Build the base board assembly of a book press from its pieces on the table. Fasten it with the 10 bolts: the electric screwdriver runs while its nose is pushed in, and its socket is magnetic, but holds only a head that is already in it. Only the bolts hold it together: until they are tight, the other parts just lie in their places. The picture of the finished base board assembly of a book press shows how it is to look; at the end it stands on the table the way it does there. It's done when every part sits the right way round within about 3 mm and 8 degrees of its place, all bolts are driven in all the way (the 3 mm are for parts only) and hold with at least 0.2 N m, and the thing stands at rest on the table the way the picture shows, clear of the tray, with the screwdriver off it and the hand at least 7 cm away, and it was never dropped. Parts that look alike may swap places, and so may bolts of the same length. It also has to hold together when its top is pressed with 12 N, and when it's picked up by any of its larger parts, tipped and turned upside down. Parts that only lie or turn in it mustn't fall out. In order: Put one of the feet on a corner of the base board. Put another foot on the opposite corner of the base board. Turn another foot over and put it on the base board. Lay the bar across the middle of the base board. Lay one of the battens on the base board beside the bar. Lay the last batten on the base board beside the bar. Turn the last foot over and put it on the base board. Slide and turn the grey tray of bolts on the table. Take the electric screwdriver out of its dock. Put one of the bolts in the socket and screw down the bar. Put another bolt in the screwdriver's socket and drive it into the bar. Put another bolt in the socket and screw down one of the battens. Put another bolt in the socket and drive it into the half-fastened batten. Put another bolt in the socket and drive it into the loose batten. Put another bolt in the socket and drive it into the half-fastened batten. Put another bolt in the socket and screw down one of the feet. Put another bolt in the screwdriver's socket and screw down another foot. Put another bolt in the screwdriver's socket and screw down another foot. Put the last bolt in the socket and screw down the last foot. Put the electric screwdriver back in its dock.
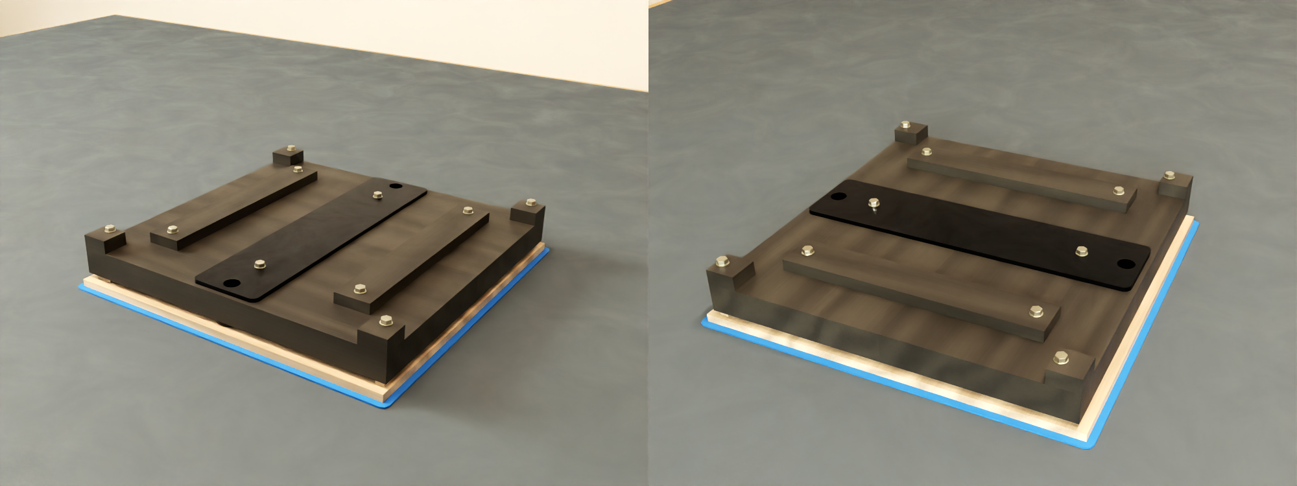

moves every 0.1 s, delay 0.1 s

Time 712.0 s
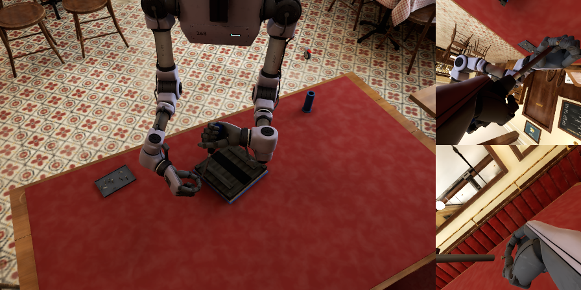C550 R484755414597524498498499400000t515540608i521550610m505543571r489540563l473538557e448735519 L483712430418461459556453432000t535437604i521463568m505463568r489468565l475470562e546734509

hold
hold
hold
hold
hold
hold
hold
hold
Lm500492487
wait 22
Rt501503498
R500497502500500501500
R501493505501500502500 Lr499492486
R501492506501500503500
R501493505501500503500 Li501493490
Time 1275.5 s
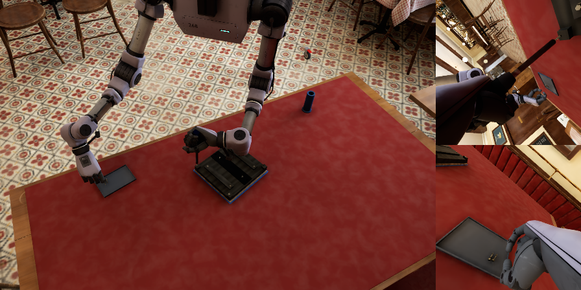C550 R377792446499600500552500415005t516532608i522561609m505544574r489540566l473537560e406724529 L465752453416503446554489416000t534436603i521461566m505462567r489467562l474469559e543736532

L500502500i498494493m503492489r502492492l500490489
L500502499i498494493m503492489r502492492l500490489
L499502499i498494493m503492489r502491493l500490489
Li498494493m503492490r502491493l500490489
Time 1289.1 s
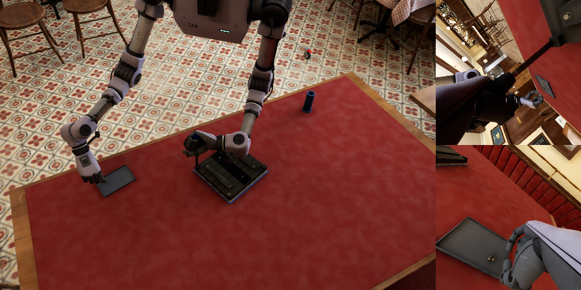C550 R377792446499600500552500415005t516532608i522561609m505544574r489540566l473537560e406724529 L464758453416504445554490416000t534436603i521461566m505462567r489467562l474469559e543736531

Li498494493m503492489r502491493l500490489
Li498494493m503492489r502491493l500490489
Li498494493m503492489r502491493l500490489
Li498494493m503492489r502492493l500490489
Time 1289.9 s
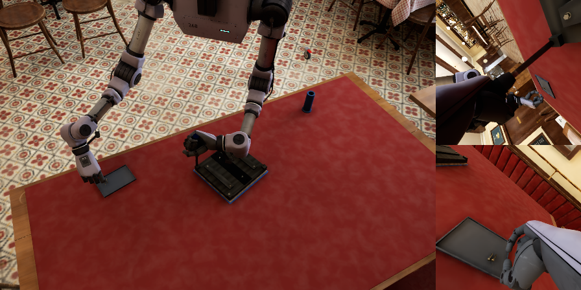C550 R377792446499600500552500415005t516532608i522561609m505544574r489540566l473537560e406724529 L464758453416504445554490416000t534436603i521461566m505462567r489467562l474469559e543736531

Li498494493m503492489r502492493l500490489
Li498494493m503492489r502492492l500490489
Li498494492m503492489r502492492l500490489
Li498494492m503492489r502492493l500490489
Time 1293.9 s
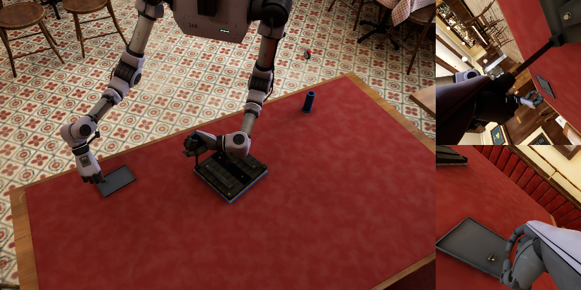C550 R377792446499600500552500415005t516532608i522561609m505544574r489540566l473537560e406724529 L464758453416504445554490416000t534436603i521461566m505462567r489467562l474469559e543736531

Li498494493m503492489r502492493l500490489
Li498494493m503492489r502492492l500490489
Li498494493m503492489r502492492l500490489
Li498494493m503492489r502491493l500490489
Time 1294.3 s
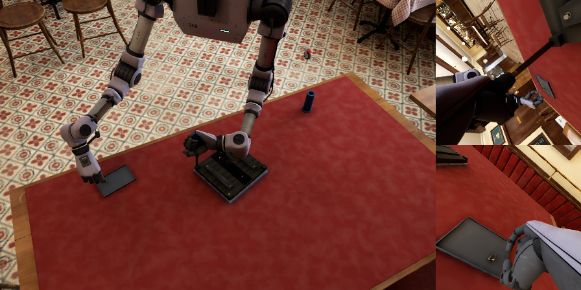C550 R377792446499600500552500415005t516532608i522561609m505544574r489540566l473537560e406724529 L464758453416504445554490416000t534436603i521461566m505462567r489467562l474469559e543736531

Li498494493m503492489r502491493l500490489
Li498494493m503492489r502491493l500490489
Li498494493m503492489r502491493l500490489
Li498494493m503492489r502491493l500490489
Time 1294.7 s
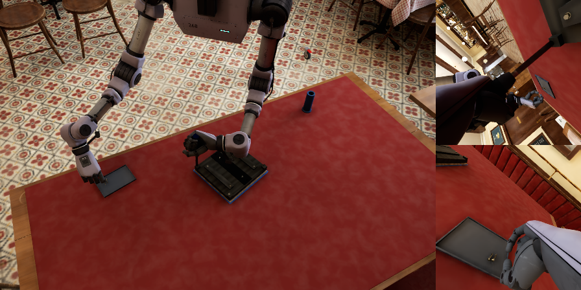C550 R377792446499600500552500415005t516532608i522561609m505544574r489540566l473537560e406724529 L464758453416504445554490416000t534436603i521461566m505462567r489467562l474469559e543736531

Li498494493m503492489r502492493l500490489
Li498494493m503492489r502492493l500490489
Li498494493m503492489r502492493l500490489
Li498494493m503492489r502491493l500490489
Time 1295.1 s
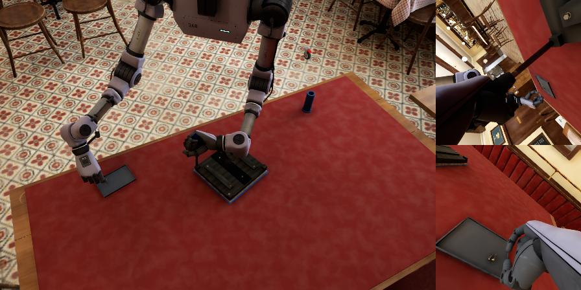C550 R377792446499600500552500415005t516532608i522561609m505544574r489540566l473537560e406724529 L464758453416504445554490416000t534436603i521461566m505462567r489467562l474469559e543736531

Li498494493m503492489r502491493l500490489
Li498494493m503492489r502492493l500490489
Li498494493m503492489r502492492l500490489
Li498494493m503492489r502492492l500490489
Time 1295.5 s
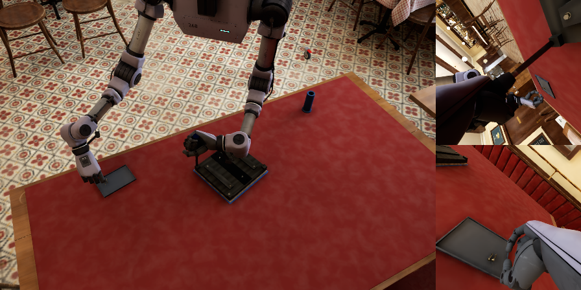C550 R377792446499600500552500415005t516532608i522561609m505544574r489540566l473537560e406724529 L464758453416504445554490416000t534436603i521461566m505462567r489467562l474469559e543736531

Li498494493m503492490r502491493l500490489
Li498494493m503492490r502491493l500490489
Li498494493m503492489r502491493l500490489
Li498494493m503492489r502491493l500490489
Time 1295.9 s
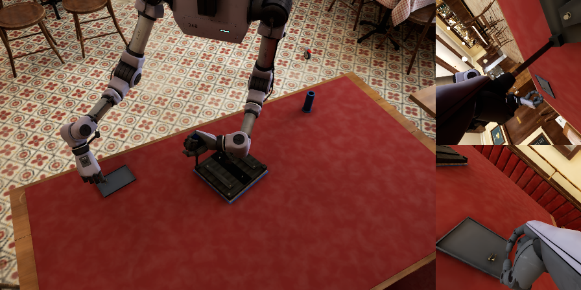C550 R377792446499600500552500415005t516532608i522561609m505544574r489540566l473537560e406724529 L464758453416504445554490416000t534436603i521461566m505462567r489467562l474469559e543736531

Li498494493m503492489r502491493l500490489
Li498494493m503492489r502492493l500490489
Li498494493m503492489r502492493l500490489
Li498494493m503492489r502492492l500490489
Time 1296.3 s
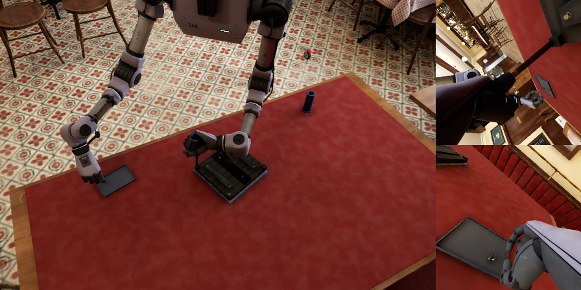C550 R377792446499600500552500415005t516532608i522561609m505544574r489540566l473537560e406724529 L464758453416504445554490416000t534436603i521461566m505462567r489467562l474469559e543736531

Li498494493m503492489r502492492l500490489
Li498494493m503492489r502491493l500490489
Li498494493m503492490r502491493l500490489
Li498494493m503492490r502491493l500490489
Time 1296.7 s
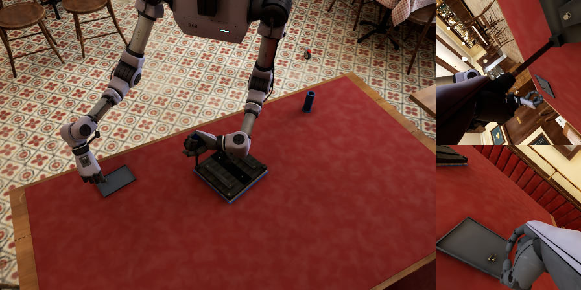C550 R377792446499600500552500415005t516532608i522561609m505544574r489540566l473537560e406724529 L464758453416504445554490416000t534436603i521461566m505462567r489467562l474469559e543736531

Li498494493m503492489r502491493l500490489
Li498494493m503492489r502491493l500490489
Li498494493m503492489r502492493l500490489
Li498494493m503492489r502492493l500490489
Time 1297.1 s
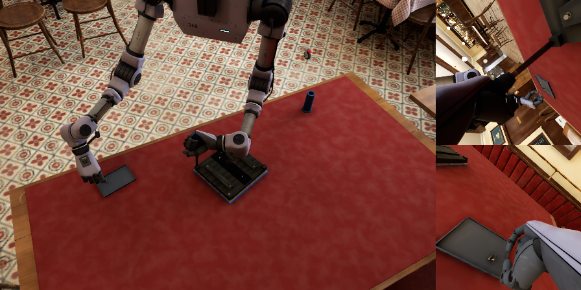C550 R377792446499600500552500415005t516532608i522561609m505544574r489540566l473537560e406724529 L464758453416504445554490416000t534436603i521461566m505462567r489467562l474469559e543736531

Li498494493m503492489r502492493l500490489
Li498494493m503492489r502491493l500490489
Li498494493m503492490r502491493l500490489
Li498494493m503492490r502492493l500490489
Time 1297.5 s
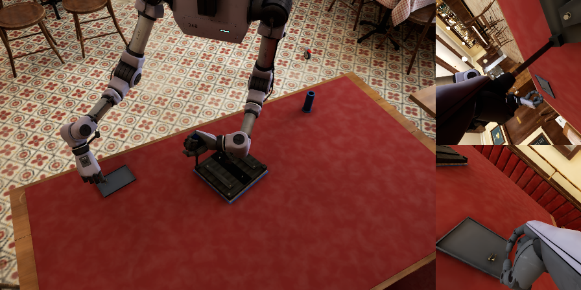C550 R377792446499600500552500415005t516532608i522561609m505544574r489540566l473537560e406724529 L464758453416504445554490416000t534436603i521461566m505462567r489467562l474469559e543736531

Li498494493m503492489r502492492l500490489
Li498494493m503492489r502492492l500490489
Li498494493m503492489r502491493l500490489
Li498494493m503492489r502491493l500490489
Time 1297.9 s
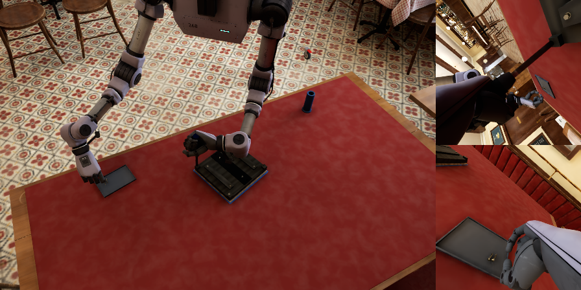C550 R377792446499600500552500415005t516532608i522561609m505544574r489540566l473537560e406724529 L464758453416504445554490416000t534436603i521461566m505462567r489467562l474469559e543736531

Li498494493m503492489r502491493l500490489
Li498494493m503492489r502491493l500490489
Li498494493m503492489r502491493l500490489
Li498494493m503492489r502492493l500490489
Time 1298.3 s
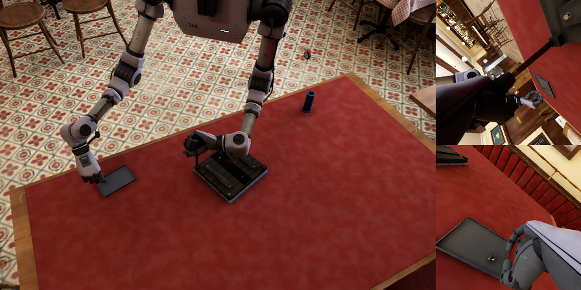C550 R377792446499600500552500415005t516532608i522561609m505544574r489540566l473537560e406724529 L464758453416504445554490416000t534436603i521461566m505462567r489467562l474469559e543736531

Li498494493m503492489r502492493l500490489
Li498494493m503492489r502492493l500490489
Li498494493m503492489r502492493l500490489
Li498494493m503492489r502492492l500490489
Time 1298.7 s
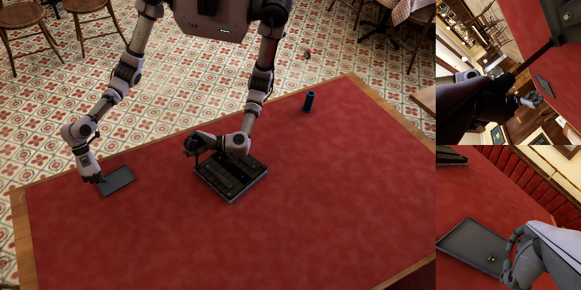C550 R377792446499600500552500415005t516532608i522561609m505544574r489540566l473537560e406724529 L464758453416504445554490416000t534436603i521461566m505462567r489467562l474469559e543736531

Li498494493m503492490r502492492l500490489
Ri500500501 Li498494493m503492490r502491493l500490489
Rt501503497i500498505 Li498494493m503492489r502491493l500490489
Rt502506492i499492512 Li498494493m503492489r502491493l500490489
Rt504511481i498488513 Li498494493m503492489r502491493l500490489
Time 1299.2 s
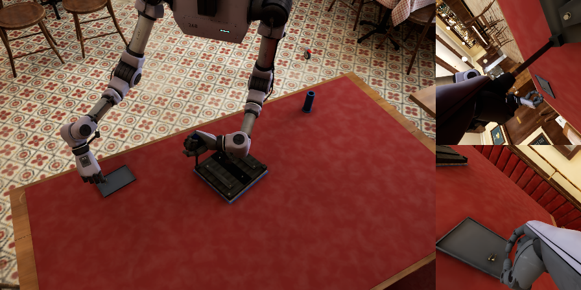C550 R377792446499600500552500415003t516534606i522560614m505544574r489540566l473537560e406724529 L464758453416504445554490416000t534436603i521461566m505462567r489467562l474469559e543736531

Rt504508480i499490508 Li498494493m503492489r502491493l500490489
Rt503505483i499493501 Li498494493m503492489r502492493l500490489
Ri500496499 Li498494493m503492489r502492493l500490489
Rt501500495 Li498494493m503492489r502492493l500490489
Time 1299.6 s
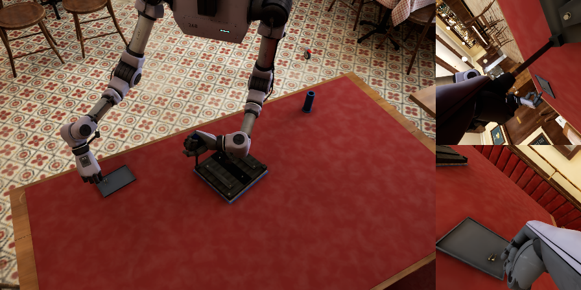C550 R377792446499600500552500415000t520544585i521549625m505544574r489540566l473537560e406724529 L464758453416504445554490416000t534436603i521461566m505462567r489467562l474469559e543736531

Rt500500498i500498500 Li498494493m503492489r502491493l500490489
Ri500499500 Li498494493m503492489r502491493l500490489
Li498494493m503492489r502492493l500490489
Li498494493m503492489r502492492l500490489
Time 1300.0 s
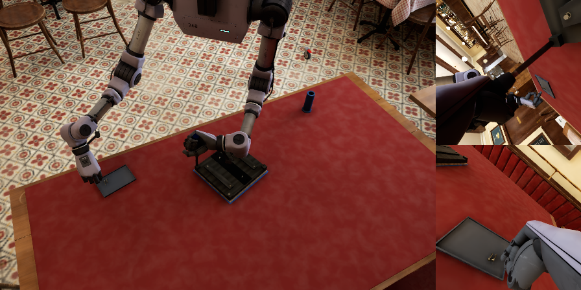C550 R377792446499600500552500415000t521544581i520547624m505544574r489540566l473537560e406724529 L464758453416504445554490416000t534436603i521461566m505462567r489467562l474469559e543736531

Li498494493m503492489r502492492l500490489
R501501501 Li498494493m503492490r502491493l500490489
R502505505 Li498494493m503492490r502491493l500490489
R502510509 Li498494493m503492489r502491493l500490489
R501510507 Li498494493m503492489r502491493l500490489
R501508504 Li498494493m503492489r502492493l500490489
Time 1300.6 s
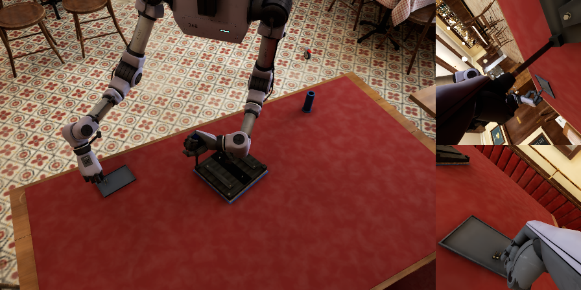C550 R377795448499600500552500415000t521544581i520547624m505544574r489540566l473537560e406725531 L464758453416504445554490416000t534436603i521461566m505462567r489467562l474469559e543736531

R501507501 L501504501i498494493m503492489r502492493l500490489
R501507502 Li498494493m503492490r502492493l500490489
R502505502 Li498494493m503492489r502491493l500490489
R504503503 Li498494493m503492489r502491493l500490489
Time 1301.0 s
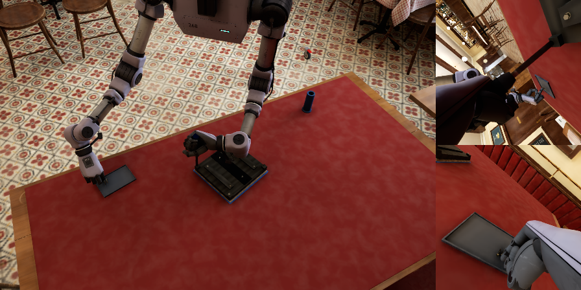C550 R377797448499600500552500415000t521544581i520547624m505544574r489540566l473537560e406725531 L464758453416505445554490416000t534436603i521461566m505462567r489467562l474469559e543736531

R506502504 Li498494493m503492489r502492492l500490489
R506501504 Li498494493m503492489r502492492l500490489
R506500504 Li498494493m503492489r502492493l500490489
R507500503 Li498494493m503492490r502491493l500490489
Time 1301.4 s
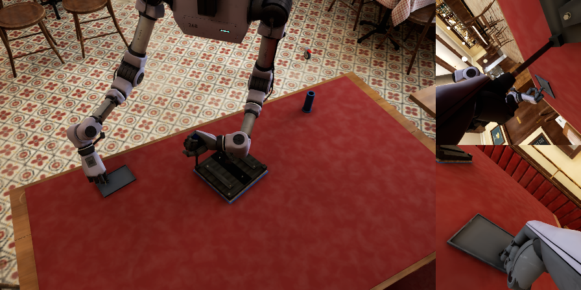C550 R380798450499600500552500414000t521544581i520547624m505544574r489540566l473537560e408726533 L464758453416505445554490416000t534436603i521461566m505462567r489467562l474469559e543736531

R507501503 Li498494493m503492490r502491493l500490489
R507500502 Li498494493m503492489r502491493l500490489
R507500501 Li498494492m503492489r502491493l500490489
R507500500 Li498494492m503492489r502492493l500490489
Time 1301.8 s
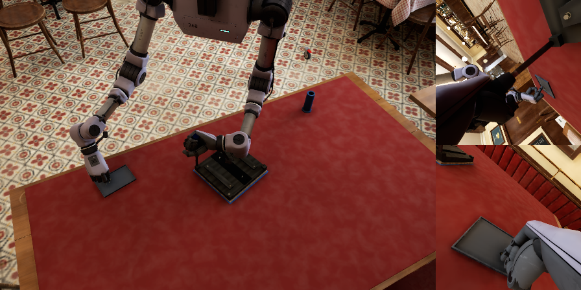C550 R382798451499600500552500414000t521544581i520547624m505544574r489540566l473537560e409728535 L464758453416505445554490416000t534436603i521461566m505462567r489467562l474469559e543736530

R505497500 Li498494493m503492489r502492493l500490489
R503493500 Li498494493m503492489r502492493l500490489
R501489501 Li498494493m503492489r502491493l500490489
R500486501 Li498494493m503492489r502491493l500490489
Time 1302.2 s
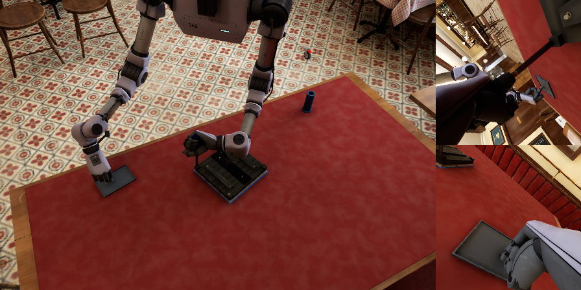C550 R384797451499600500552500415000t521544581i520547624m505544574r489540566l473537560e411728536 L464758453416505445554490416000t534436603i521461566m505462567r489467562l474469559e543736531

R500485501 Li498494493m503492489r502492492l500490489
R500486500 Li498494493m503492489r502492492l500490489
R500492500 Li498494493m503492490r502492493l500490489
Li498494493m503492490r502491493l500490489
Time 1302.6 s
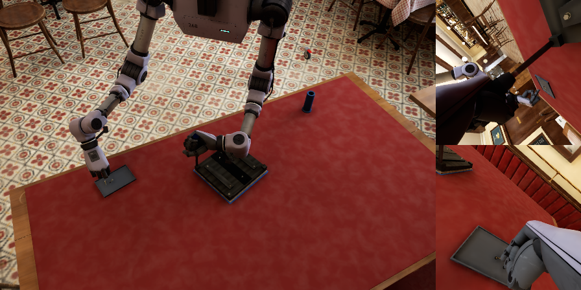C550 R384790451499600500552500414000t521544581i520547624m505544574r489540566l473537560e410729538 L464758453416505445554490416000t534436603i521461566m505462567r489467562l474469559e543736530

Li498494493m503492489r502491493l500490489
Li498494493m503492489r502491493l500490489
Li498494492m503492489r502491493l500490489
Li498494493m503492489r502492493l500490489
Rt500500501i500503501 Li498494493m503492489r502492493l500490489
Rt499499515i501515504 Li498494493m503492489r502492493l500490489
Rt497483537i503536505 Li498494493m503492489r502491493l500490489
Rt495456540i504546500 Li498494493m503492489r502491493l500490489
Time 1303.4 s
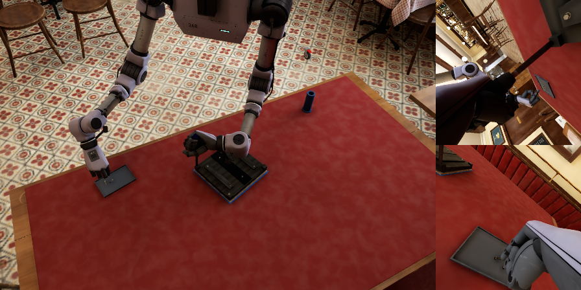C550 R384790451499600500552500415000t521544585i521552626m505544574r489540566l473537560e410729538 L464758453416505445554490416000t534436603i521461566m505462567r489467562l474469559e543736531

Rt496451525i504540496 Li498494493m503492489r502492492l500490489
Rt498462505i503525495 Li498494492m503492489r502492492l500490489
Li498494492m503492489r502492493l500490489
Rt500493498 Li498494493m503492490r502491493l500490489
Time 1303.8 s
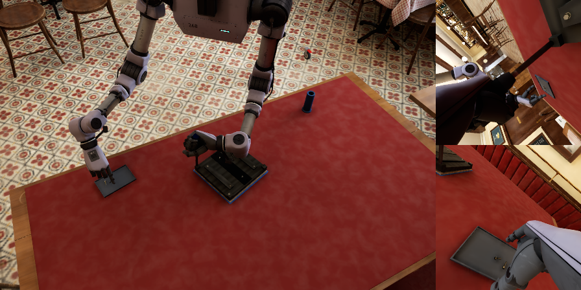C550 R384790451499600500552500415061t516495625i525599626m505544574r489540566l473537560e410729538 L464758453416505445554490416000t534436603i521461566m505462567r489467562l474469559e543736531

Li498493493m503492490r502491493l500490489
Li498493493m503492490r502491493l500490489
Rt500507502i500499500 Li498494493m503492489r502491493l500490489
Rt500511501i500496500 Li498494492m503492489r502492493l500490489
Rt499513501i499494500 Li498494492m503492489r502492493l500490489
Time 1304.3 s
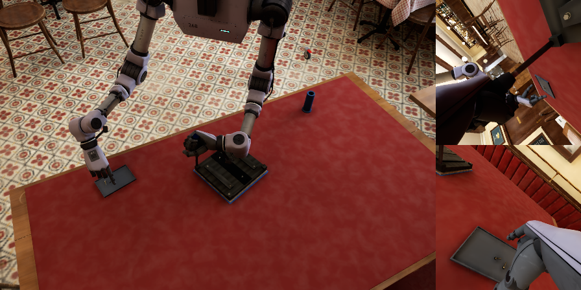C550 R384790451499600500552500415067t516490623i525601626m505544574r489540566l473537560e410729538 L464758453416505445554490416000t534436603i521461566m505462567r489467562l474469559e543736531

Rt500511497i500494499 Li498494492m503492489r502492492l500490489
Rt500511491 Li498494493m503492489r502492492l500490489
Rt500510487i499495496 Li498494493m503492489r502491493l500490489
Rt500510488i500493493 Li498493493m503492490r502491493l500490489
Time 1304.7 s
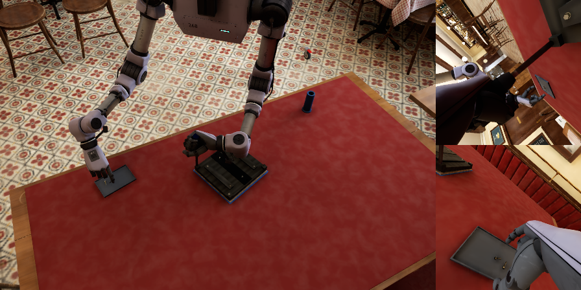C550 R384790451499600500552500415045t516507621i525591626m505544574r489540566l473537560e410729538 L464758453416505445554490416000t534436603i521461566m505462567r489467562l474469559e543736531

Rt500510493i499491489 Li498493493m503492490r502491493l500490489
Rt500510497i499491487 Li498494493m503492489r502491493l500490489
Rt500510499i499491491 Li498494492m503492489r502491493l500490489
Rt500510500i499491496 Li498494492m503492489r502492493l500490489
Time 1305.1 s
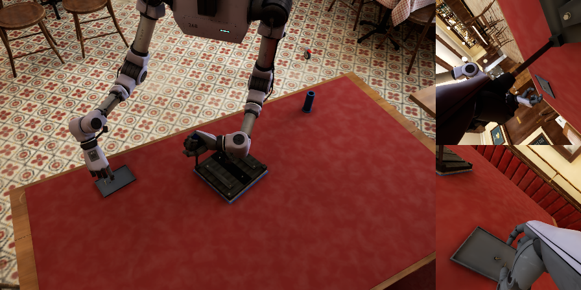C550 R384790451499600500552500415026t515520609i524579614m505544574r489540566l473537560e410729538 L464758453416505445554490416000t534436603i521461566m505462567r489467562l474469559e543736531

Rt500509499i499490499 Li498494492m503492489r502492493l500490489
Rt500506500i499489500 Li498494493m503492489r502492493l500490489
Li498494493m503492489r502491493l500490489
Rt500501500i500495500 Li498494493m503492489r502491493l500490489
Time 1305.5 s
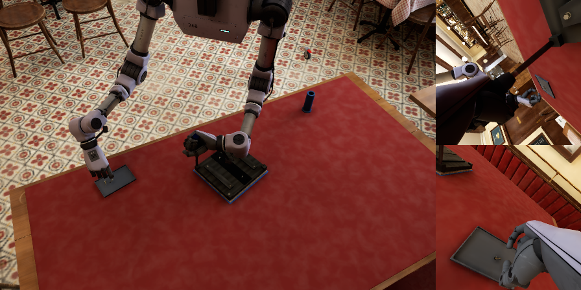C550 R384790451499600500552500415009t515531608i523567610m505544574r489540566l473537560e410729538 L464758453416505445554490416000t534436603i521461566m505462567r489467562l474469559e543736531

Rt500493499i500498499 Li498494493m503492489r502492492l500490489
Rt500502497i499491496m500500498r500500498l500500498 Li498494493m503492489r502492492l500490489
Rt502511494i499485492m500500497r500500497l500500497 Li498494493m503492489r502492493l500490489
Rt502517492i498483490m500500497r500500497 Li498494493m503492490r502491493l500490489
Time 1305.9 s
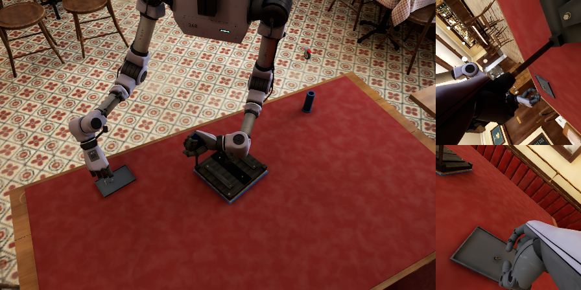C550 R384790451499600500552500415007t516530608i522560608m505544574r489540565l473537559e410729538 L464758453416505445554490416000t534436603i521461566m505462567r489467562l474469559e543736531

Rt499498503i500507504m500500502r500500502l500500502 Li498494493m503492490r502491493l500490489
Li498494493m503492489r502491493l500490489
R499503496 Li498494493m503492489r502491493l500490489
R497506491500501500500t500497501 Li498494493m503492489r502492493l500490489
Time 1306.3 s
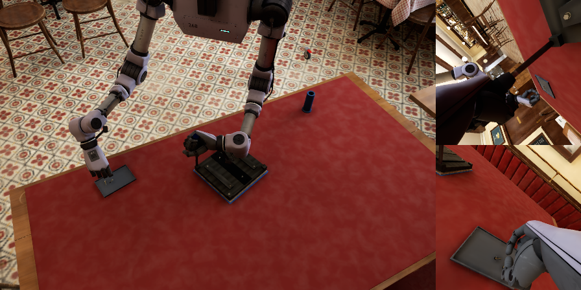C550 R384790451499600500552500415000t515535607i522557608m505544574r489540565l473537559e410729538 L464758453416505445554490416000t534436603i521461566m505462567r489467562l474469559e543736531

R496507488 Li498494493m503492489r502492493l500490489
R496507490 Li498494493m503492489r502492492l500490489
R498504494 Li498494493m503492489r502492492l500490489
Li498494493m503492489r502491493l500490489
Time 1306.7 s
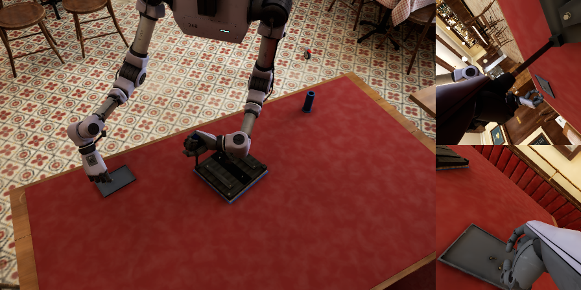C550 R383792447499600500551500414004t515533608i522560609m505544574r489540566l473537560e409727532 L464758453416505445554490416000t534436603i521461566m505462567r489467562l474469559e543736531

Li498494493m503492490r502491493l500490489
Li498494493m503492490r502491493l500490489
Li498494493m503492489r502491493l500490489
Li498494493m503492489r502491493l500490489
Li498494493m503492489r502492493l500490489
Li498494493m503492489r502492493l500490490
Li498494493m503492489r502492493l500490490
Li498494493m503492489r502492492l500490489
Li498494492m503492489r502492492l500490489
Li498494492m503492489r502491493l500490489
Li498494493m503492489r502491493l500490489
Li498494493m503492489r502491493l500490489
Li498494493m503492489r502492493l500490489
Li498494493m503492489r502492493l500490489
Li498494493m503492489r502492492l500490489
Li498494492m503492489r502492492l500490489
Li498494492m503492489r502492493l500490489
Li498494493m503492489r502491493l500490489
Li498494493m503492489r502491493l500490489
Li498494493m503492489r502491493l500490489
Li498494493m503492489r502492493l500490489
Li498494493m503492489r502492492l500490489
Li498494493m503492489r502492492l500490489
Li498494492m503492489r502492493l500490489
Li498494492m503492489r502491493l500490489
Li498494493m503492490r502491493l500490489
Li498494493m503492490r502491493l500490489
Li498494493m503492489r502492493l500490488
Li498494493m503492489r502492492l500490488
Li498494493m503492489r502492492l500490488
Li498494493m503492489r502491493l500490489
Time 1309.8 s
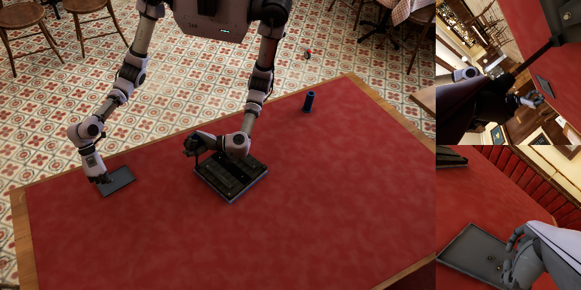C550 R382793446499600500551500414005t515532608i522560609m505544574r489540566l473537560e410727532 L464758453416505445554490416000t534436603i521461566m505462567r489467562l474469559e543736531

Li498494493m503492489r502491493l500490489
Li498494493m503492489r502491493l500490489
Li498494493m503492489r502491493l500490489
Li498494493m503492489r502491493l500490489
Li498494493m503492489r502492493l500490489
R502504501500499500500 Li498494493m503492489r502492493l500490489
R505509503500497500500 Li498494493m503492489r502492493l500490489
R507513504500495500500 Li498494493m503492489r502491493l500490489
R507515504500495500500 Li498494493m503492489r502491493l500490489
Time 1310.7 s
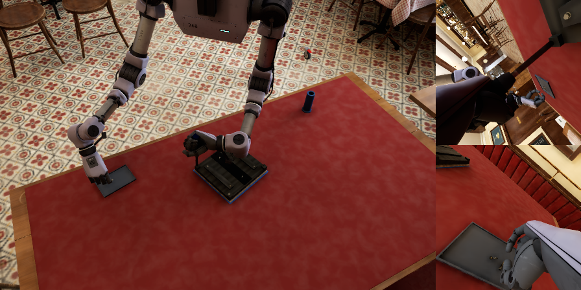C550 R383794446499600500552500415005t515532608i522560609m505544574r489540566l473537560e410727531 L464758453416505445554490416000t534436603i521461566m505462567r489467562l474469559e543736531

R505513503500496500500 Li498494492m503492489r502492492l500490489
R503511502 Li498494492m503492489r502492492l500490489
R501509501 Li498494493m503492489r502492493l500490489
R500506500 Li498493493m503492490r502491493l500490489
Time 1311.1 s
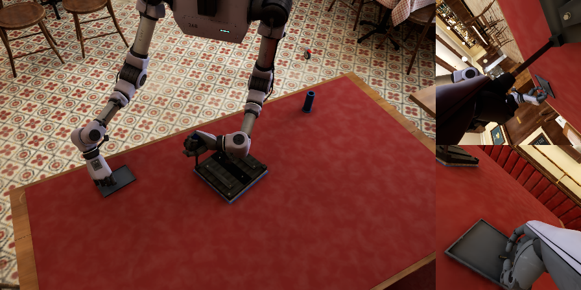C550 R385800447499600500558500418005t515532608i522560609m505544574r489540566l473537560e411726529 L464758453416505445554490416000t534436603i521461566m505462566r489467562l474469559e543736531

R500505500 Li498493493m503492490r502491493l500490489
R500504500 Li498494493m503492489r502491493l500490489
R500503501t500505500i500497500 Li498494493m503492489r502491493l500490489
Rt500506500i500496500 Li498494492m503492489r502492493l500490489
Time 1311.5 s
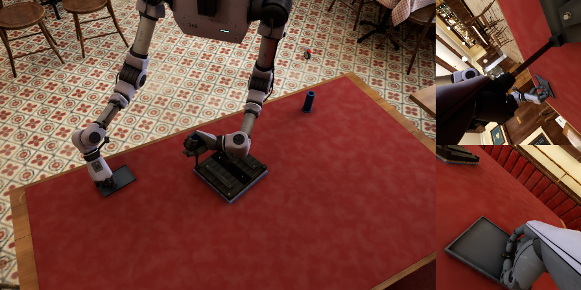C550 R385802447499600500558500418004t516533608i522560609m505544574r489540566l473537560e411726528 L464758453416505445554490416000t534436603i521461566m505462567r489467562l474469559e543736531

Ri500496500 Li498494492m503492490r502492493l500490489
Ri500496501 Li498494492m503492490r502492493l500490489
Rt500502501i500496501 Li498494493m503492489r502491493l500490489
Rt500502501i500496501 Li498493493m503492489r502491493l500490489
